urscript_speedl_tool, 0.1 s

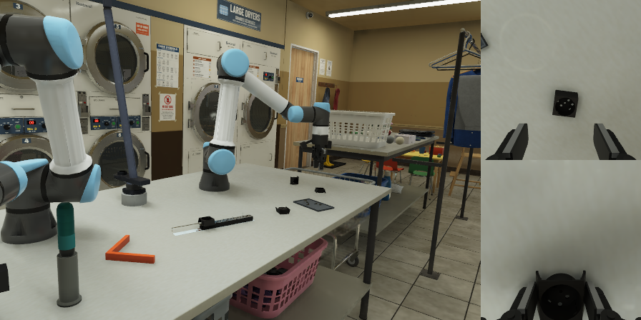R -427 413 534, -1 100 0, -61 -1 79, 45. L 386 300 1688, 1 100 0, -16 0 99, 62. Camera 1196, 1 17 99, 100 -4 0

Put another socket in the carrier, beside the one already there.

speedl(in_tool([0.000, 0.001, -0.047, 0.00, 0.00, 0.00]), a=5) # right
rq_move(144) # right
speedl(in_tool([0.000, 0.000, 0.000, 0.00, 0.00, 0.00]), a=5) # left
rq_move(69) # left
